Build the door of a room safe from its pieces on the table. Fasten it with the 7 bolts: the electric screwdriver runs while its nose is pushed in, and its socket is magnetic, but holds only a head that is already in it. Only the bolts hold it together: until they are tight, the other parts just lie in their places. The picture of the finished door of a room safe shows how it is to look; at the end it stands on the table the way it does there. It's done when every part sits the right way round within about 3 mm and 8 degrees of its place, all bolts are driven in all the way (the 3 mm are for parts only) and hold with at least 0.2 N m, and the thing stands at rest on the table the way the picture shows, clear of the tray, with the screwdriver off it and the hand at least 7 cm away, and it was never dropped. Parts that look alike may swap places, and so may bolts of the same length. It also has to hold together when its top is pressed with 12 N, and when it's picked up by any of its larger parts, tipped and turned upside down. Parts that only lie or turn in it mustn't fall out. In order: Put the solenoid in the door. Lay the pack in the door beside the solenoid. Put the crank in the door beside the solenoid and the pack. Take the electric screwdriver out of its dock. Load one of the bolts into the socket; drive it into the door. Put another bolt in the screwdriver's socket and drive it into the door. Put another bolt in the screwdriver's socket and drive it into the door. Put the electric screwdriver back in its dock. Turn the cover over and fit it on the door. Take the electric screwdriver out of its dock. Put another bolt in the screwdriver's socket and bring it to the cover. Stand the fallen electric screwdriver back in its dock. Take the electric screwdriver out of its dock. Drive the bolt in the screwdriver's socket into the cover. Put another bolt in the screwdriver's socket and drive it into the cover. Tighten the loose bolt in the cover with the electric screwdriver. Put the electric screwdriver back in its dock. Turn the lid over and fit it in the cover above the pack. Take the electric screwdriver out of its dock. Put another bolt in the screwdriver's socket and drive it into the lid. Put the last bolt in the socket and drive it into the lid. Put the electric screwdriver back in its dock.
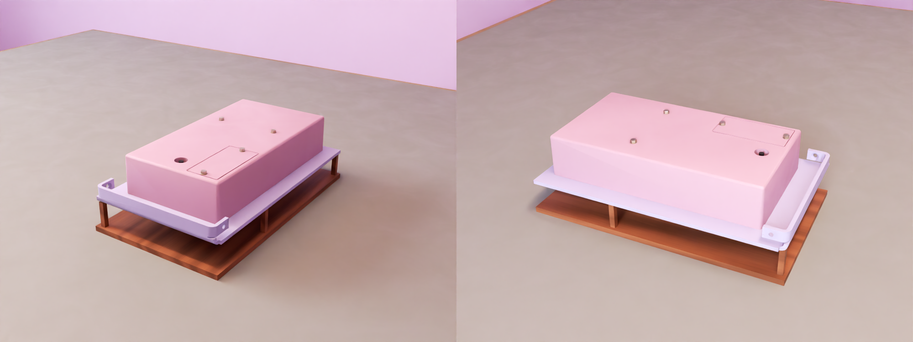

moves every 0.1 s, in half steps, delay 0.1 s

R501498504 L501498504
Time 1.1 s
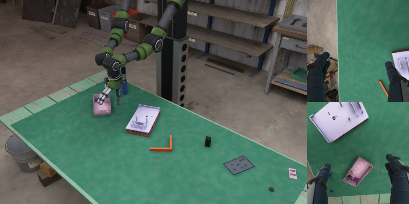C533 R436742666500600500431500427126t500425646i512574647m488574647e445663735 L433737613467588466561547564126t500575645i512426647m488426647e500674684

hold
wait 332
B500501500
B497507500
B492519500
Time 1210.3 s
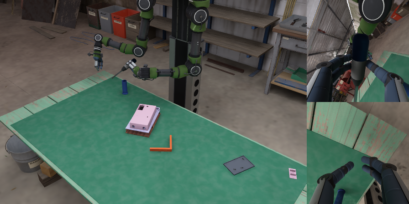C533 R388773797500600500524500597018t500482646i512516646m488517646e475731792 L455740743438487577529588538029t500526645i512479646m488480646e569733711

L493466507533488463500
L490466508533488463500
L490464508533490463500
L488466508533490461500
L488466508533492461500
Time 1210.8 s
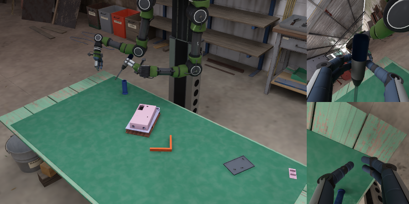C533 R388773797500600500524500597018t500482646i512516646m488517646e475731792 L452733745427488568546565561029t500526645i512479646m488480646e569733712

L488468508531492461500
L488468510531494461500
L486468510531496461500
L484470511531496461500
L482474511531498463500
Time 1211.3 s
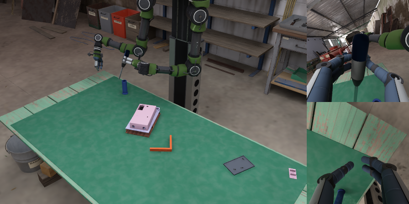C533 R388773797500600500524500597018t500482646i512516646m488517646e475731792 L449728746423494563556539573029t500526645i512479646m488480646e567733711

L479480513531498463500
L479490513529500464500
L484502509526500468500
L489510506521500473500
L495518503516500480500
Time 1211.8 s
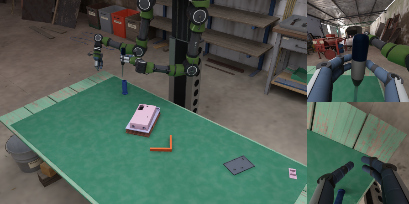C533 R388773797500600500524500597018t500482646i512516646m488517646e475731792 L445726748421502562562509578029t500526645i512479646m488480646e563732711

L500518502511500486500
L502518500
L502512500
hold
hold
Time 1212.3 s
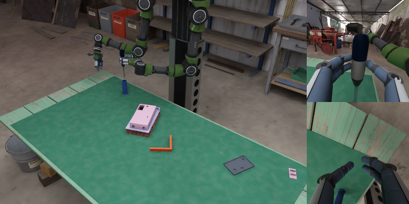C533 R388773797500600500524500597018t500482646i512516646m488517646e475731792 L444730749422504562562500578029t500526645i512479646m488480646e562732711

Li500516494
L504498501
hold
hold
hold
hold
Lt500478492
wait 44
Lm500515495
hold
hold
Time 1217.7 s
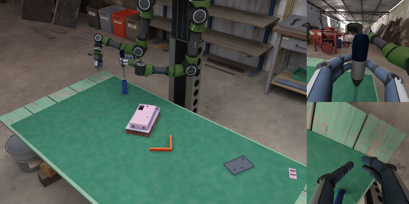C533 R388773797500600500524500597018t500482646i512516646m488517646e475731792 L444730749422504562562500578029t500525645i512479646m488479646e563732711

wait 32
L504500501
L502504500
L502508502
L502510502
L502512502
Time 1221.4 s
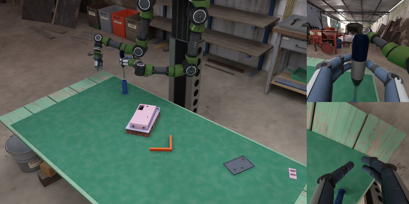C533 R388773797500600500524500597018t500482646i512516646m488517646e475731792 L444732749422504562562500578029t500525645i512479646m488479646e562732711

L502512502
L502512502
L504512503
L504514501
L504514501
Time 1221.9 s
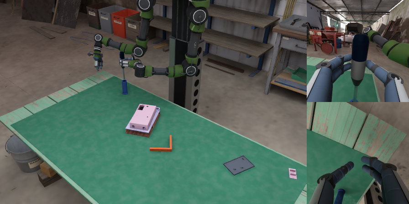C533 R388773797500600500524500597018t500482646i512516646m488517646e475731792 L444735749422504562562500578029t500525645i512479646m488479646e562732711

L502514500
L502514500
L502514500
L502514500
L502514500
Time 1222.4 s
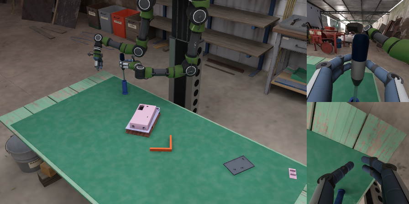C533 R388773797500600500524500597018t500482646i512516646m488517646e475731792 L444738749422504562562500578029t500525645i512479646m488479646e562732711

L502514498
L502514498
L502512498
L502508500
hold
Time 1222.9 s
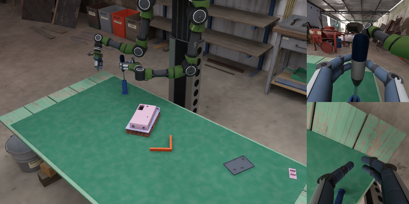C533 R388773797500600500524500597018t500482646i512516646m488517646e475731792 L443741749422504562562500578029t500525645i512479646m488479646e562732711

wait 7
L504498499
L504506499
L502520498
L502540500
L502558500
